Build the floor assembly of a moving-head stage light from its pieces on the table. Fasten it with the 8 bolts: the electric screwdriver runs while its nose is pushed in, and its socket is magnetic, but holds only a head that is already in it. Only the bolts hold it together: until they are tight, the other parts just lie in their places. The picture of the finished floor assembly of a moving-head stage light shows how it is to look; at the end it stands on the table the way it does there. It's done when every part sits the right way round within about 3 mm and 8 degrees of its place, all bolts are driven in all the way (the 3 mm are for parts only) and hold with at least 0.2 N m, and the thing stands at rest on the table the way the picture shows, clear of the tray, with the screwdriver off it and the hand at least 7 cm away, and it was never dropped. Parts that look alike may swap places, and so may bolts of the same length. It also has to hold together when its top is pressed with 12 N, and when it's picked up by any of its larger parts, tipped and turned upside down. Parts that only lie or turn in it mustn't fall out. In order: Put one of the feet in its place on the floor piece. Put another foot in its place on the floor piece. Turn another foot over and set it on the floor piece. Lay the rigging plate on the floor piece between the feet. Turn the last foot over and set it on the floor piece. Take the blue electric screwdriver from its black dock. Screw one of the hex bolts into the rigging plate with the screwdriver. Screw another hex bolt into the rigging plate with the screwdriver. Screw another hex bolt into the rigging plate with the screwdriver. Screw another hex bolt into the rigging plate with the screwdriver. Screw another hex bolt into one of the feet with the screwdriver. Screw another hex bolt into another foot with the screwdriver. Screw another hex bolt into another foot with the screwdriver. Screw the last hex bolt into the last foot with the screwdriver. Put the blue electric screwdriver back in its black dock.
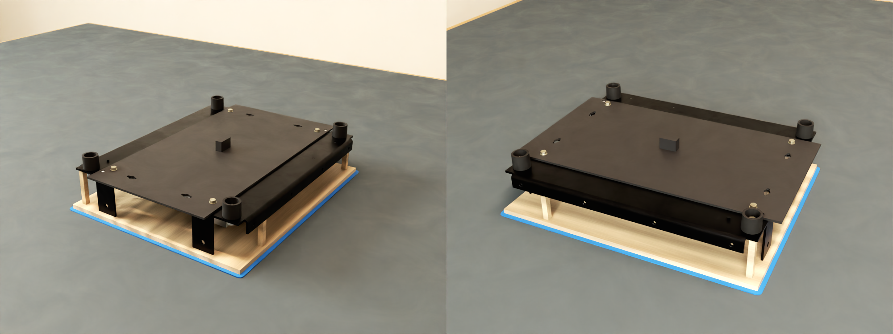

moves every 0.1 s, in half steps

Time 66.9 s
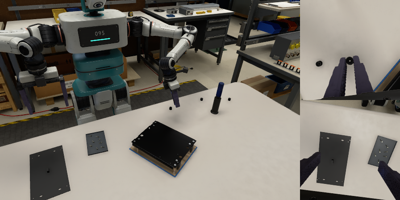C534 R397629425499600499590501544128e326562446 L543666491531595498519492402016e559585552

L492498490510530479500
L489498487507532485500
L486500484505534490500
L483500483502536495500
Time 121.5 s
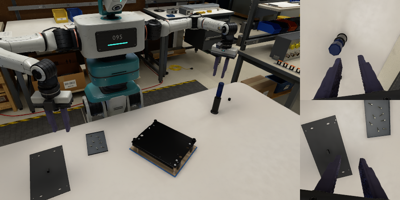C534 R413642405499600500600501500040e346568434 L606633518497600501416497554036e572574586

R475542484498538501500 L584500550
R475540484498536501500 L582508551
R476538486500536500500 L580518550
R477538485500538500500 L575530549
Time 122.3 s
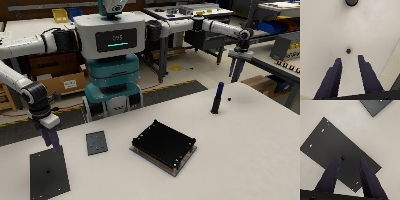C534 R403660400498600500583502445040e343573437 L637647538497600501416497554036e575576582

R477542485499536498500 L517592511
R476544486500536500500 L507598506
R476540486498538501500 L503598503
R476540486498538501500 L501584502
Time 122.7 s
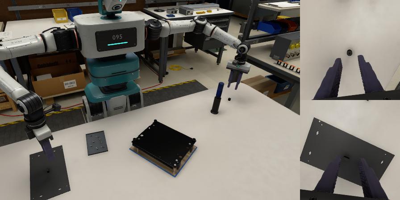C534 R398669397499600501564501423040e343575437 L640669540497600501416497554036e577578577

R476538487500536500500 L500566500
R481536490500530500500 L499544498
R486534492500522500500 L501528497500500500500
R492528495500512500500 L501516497
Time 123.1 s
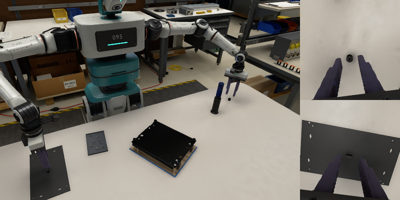C534 R394677395499600501545502411040e343577436 L640679540497600501416497554036e578581573

R497524499 L499508498
R499516498 L500504500
R498508501
R500502500
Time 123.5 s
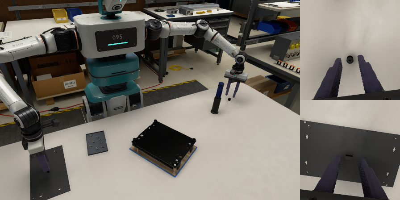C534 R393681394498600501543502410040e344577435 L640681539497600501416497554036e579581572

hold
R500500500
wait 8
R500502500 L502504499
R498512501 L503510503
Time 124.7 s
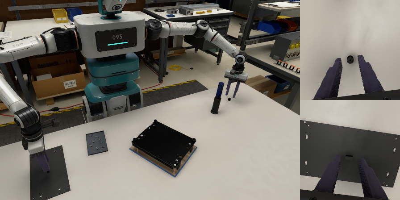C534 R393682394499600501543501410040e344577435 L640681539498600501416497554036e579581572

R497522503 L505520507
R497528503 L504526505
R498530501497500499500 L505528502
R499526498 L503526501
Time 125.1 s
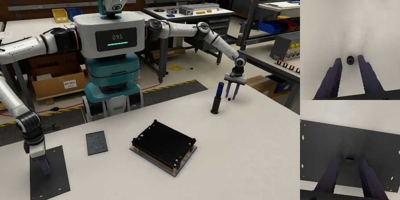C534 R393688395499600500543501410040e345579434 L641687540497600501416497554036e580584569

R500520500500500500500 L501520502
R500512500 L501512502
R500508500e500510500 L500508500
R500504500
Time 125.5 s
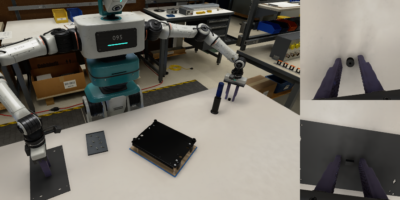C534 R393691395499600501543501410040e346580433 L641690541497600501416497554036e580586568

hold
R502500499
R500502500500500500460 L499500498500500500464
R500500500
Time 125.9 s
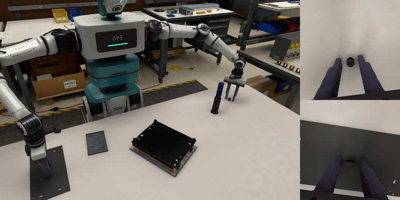C534 R393691395499600500543501410040e346581433 L641689540498600501416497554036e580586568

hold
hold
hold
hold
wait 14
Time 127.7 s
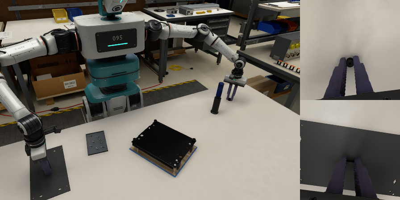C534 R393690395499600501543501410017e346581433 L641689540498600501416497554016e580586568

L499488503
L499470503
L487452498
L466442493
